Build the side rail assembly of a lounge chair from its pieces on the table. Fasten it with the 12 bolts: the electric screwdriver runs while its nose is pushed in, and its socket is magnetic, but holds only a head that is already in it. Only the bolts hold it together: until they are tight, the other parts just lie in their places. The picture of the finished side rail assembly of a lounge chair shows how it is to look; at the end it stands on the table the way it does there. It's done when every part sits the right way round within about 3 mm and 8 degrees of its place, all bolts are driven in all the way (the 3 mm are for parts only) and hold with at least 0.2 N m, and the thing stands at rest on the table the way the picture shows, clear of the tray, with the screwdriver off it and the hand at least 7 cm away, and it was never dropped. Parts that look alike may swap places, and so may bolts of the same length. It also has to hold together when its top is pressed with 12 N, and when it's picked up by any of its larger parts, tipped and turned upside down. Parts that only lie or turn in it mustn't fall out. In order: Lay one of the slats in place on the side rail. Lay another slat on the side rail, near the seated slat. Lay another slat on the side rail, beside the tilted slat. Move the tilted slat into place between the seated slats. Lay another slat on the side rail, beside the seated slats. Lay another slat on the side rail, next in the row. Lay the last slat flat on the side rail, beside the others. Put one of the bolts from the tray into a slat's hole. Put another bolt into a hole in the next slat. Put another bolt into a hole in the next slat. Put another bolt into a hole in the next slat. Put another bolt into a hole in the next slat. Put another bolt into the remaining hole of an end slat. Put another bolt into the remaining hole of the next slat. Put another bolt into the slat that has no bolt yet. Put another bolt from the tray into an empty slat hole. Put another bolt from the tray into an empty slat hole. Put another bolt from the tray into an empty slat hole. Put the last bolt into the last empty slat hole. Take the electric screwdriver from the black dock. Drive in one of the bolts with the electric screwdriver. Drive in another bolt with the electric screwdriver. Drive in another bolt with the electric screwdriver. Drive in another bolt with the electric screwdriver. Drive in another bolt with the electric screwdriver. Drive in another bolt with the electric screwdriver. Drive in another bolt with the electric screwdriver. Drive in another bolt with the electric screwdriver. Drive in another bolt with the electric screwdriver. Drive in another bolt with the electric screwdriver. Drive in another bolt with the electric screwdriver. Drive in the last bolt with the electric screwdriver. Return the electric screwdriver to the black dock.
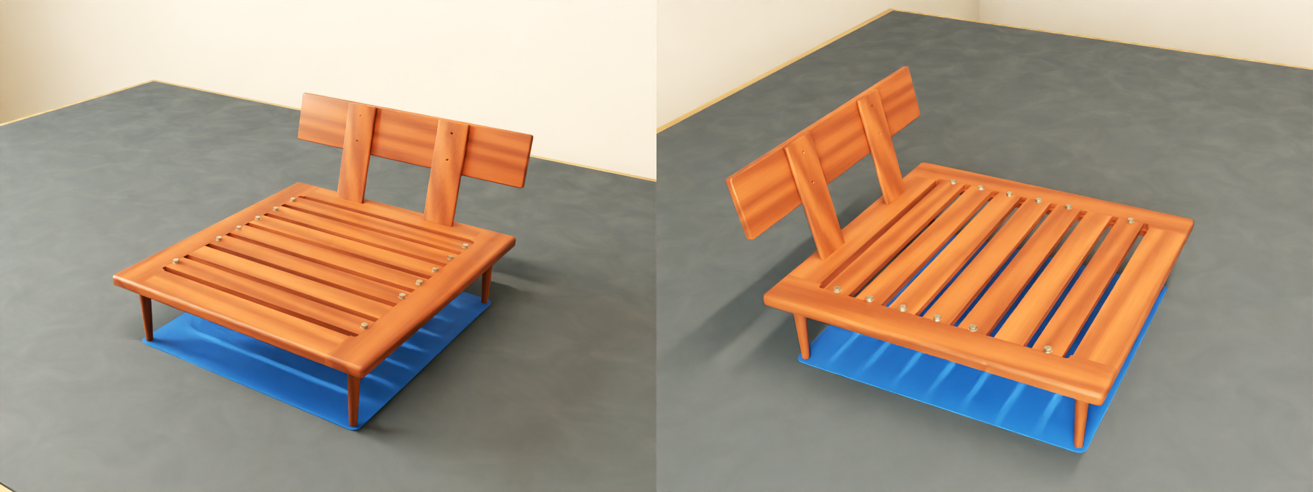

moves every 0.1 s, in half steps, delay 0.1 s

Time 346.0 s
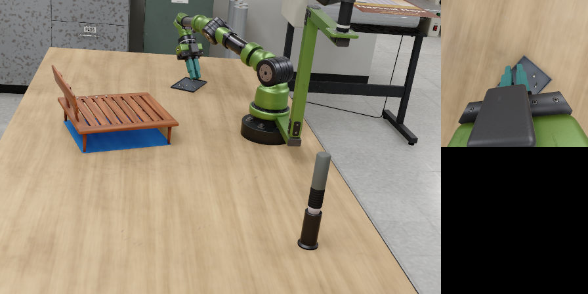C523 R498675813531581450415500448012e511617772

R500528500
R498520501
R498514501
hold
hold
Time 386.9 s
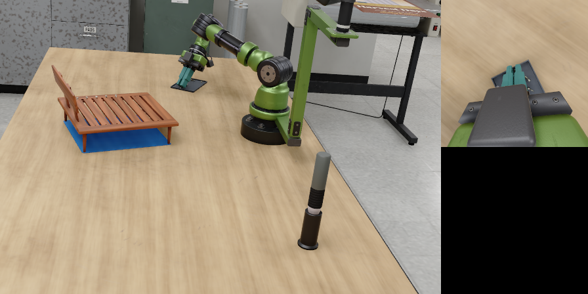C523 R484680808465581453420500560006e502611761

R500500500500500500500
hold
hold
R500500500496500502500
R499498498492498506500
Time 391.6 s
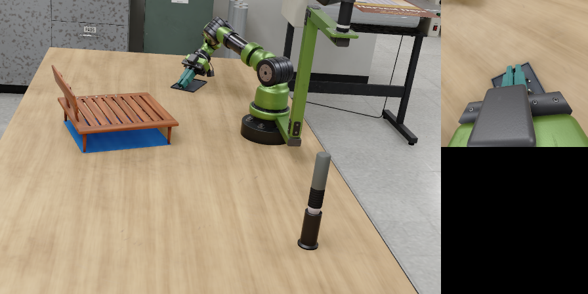C523 R484679808453562437419500559006e513615773

R497466490503494496500
R492450471507484496500
R487444448511476495500
R483448432513470491500
R481458422513468491500
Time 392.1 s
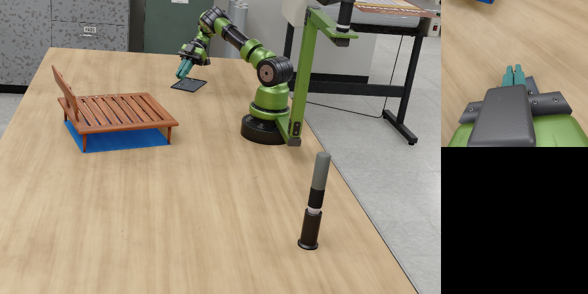C523 R481667798466569436411499546006e507601762

R480466416514466493500
R479472414515466495500
R481476415515466495500
R486480415515466495500
R483482414516468496500
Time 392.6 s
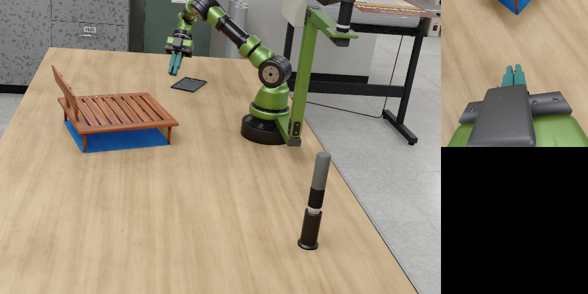C523 R476659776490579440401500516006e500588739

R477482415517468498500
R475482421517466498500
R476484422516466501500
R477488424516468501500
R475492425516468501500
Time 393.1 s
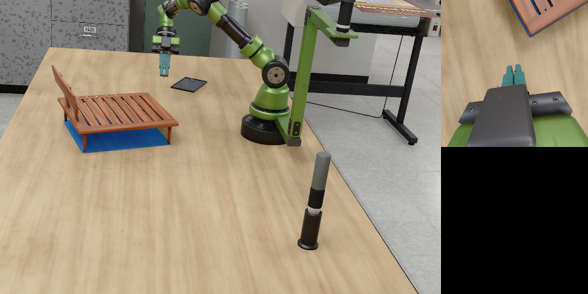C523 R470655754507588453401500486006e500580715

R477490424515468503500
R478488421514468506500
R474488423514468506500
R473492424514468506500e520498429
R475492425514468506500
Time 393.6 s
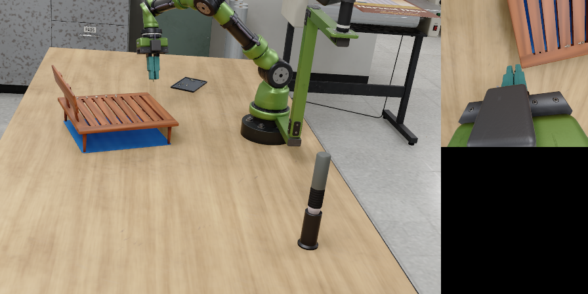C523 R463652733514594470410500456006e505576695

R477492424515468508500
R473492426513468509500e527500439
R471494425512468510500
R473496424513468512500e525514438
R474496423513468512500
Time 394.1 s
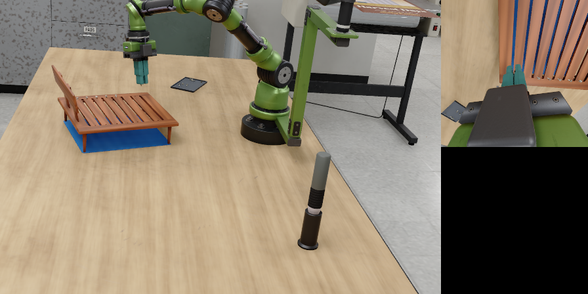C523 R455650712512598488427500431006e512578679

R476498418511468512500
R475498416509468513500e531512451
R474500414509468513500
R472500413507468514500
R467502413508468516500
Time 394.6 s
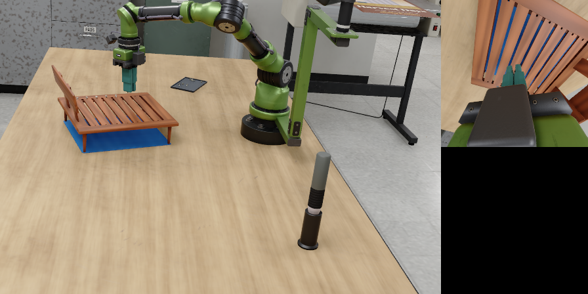C523 R448650689502600499452500412006e520581666

R465504414506468517500
R467506413505468515500
R467510413504468516500
R467516413505470518500
R469522417504470516500
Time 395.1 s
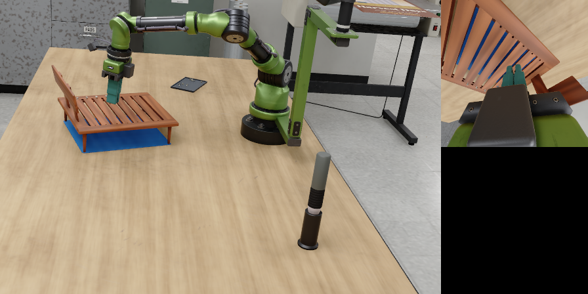C523 R439652666486599503480501402006e524587658

R474530432502474513500
R483532453499482512500
R493528477499490507500
R497520495
R501510502
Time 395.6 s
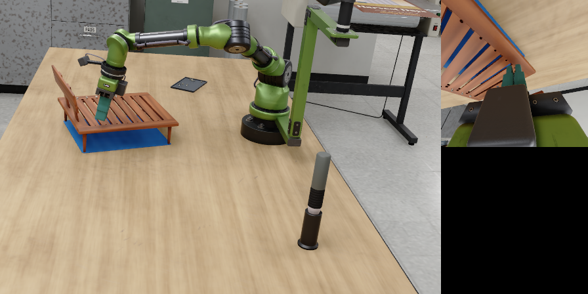C523 R435659655478598502494501400006e524592654

R501504502
hold
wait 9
R496502502
R492504502
R489506501
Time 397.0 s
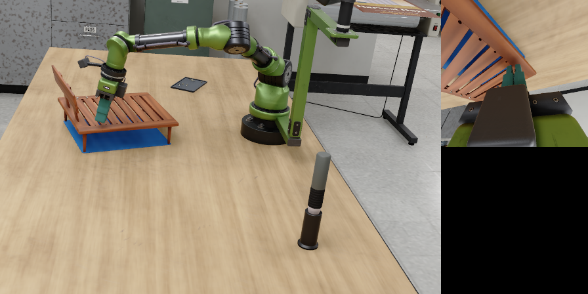C523 R434660655478598502494501400006e523592654

R491506500
R494506501
hold
R500504500
R500506500
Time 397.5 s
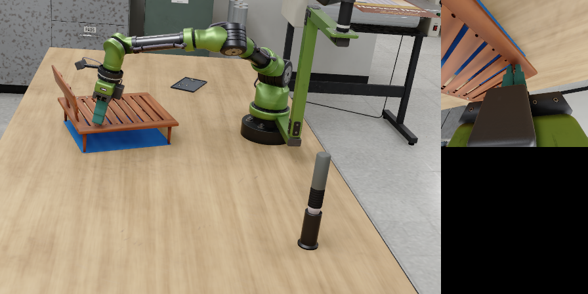C523 R433662655478598502494500400006e522593655

R502506499
R502504499
hold
R500502500
hold
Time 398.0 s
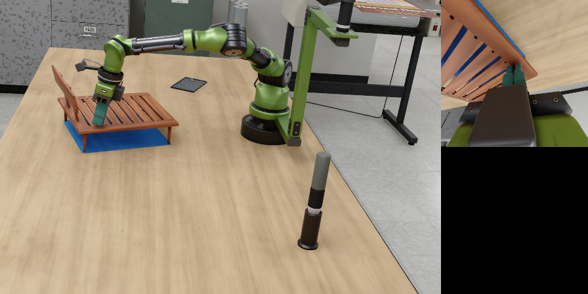C523 R433663655478598502494500400006e522594654

R500502500
hold
hold
hold
hold
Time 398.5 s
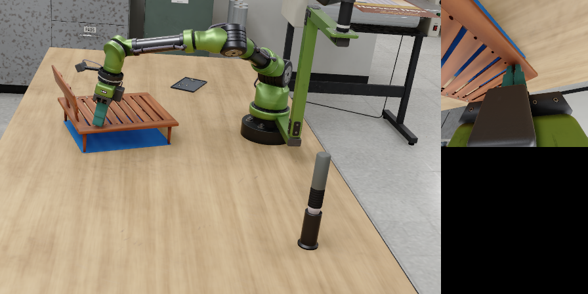C523 R433663655478598502494500400006e522594654

hold
hold
hold
R500502500500500500514
R500502500500500500505
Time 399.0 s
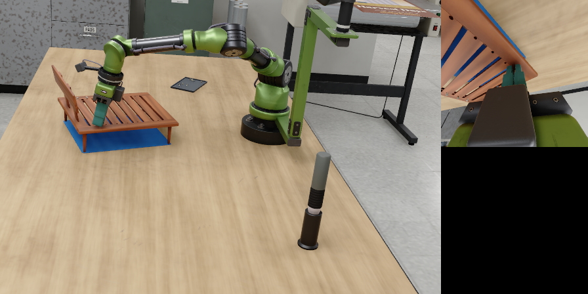C523 R433663655478598502494500400006e522594654

hold
hold
hold
hold
hold
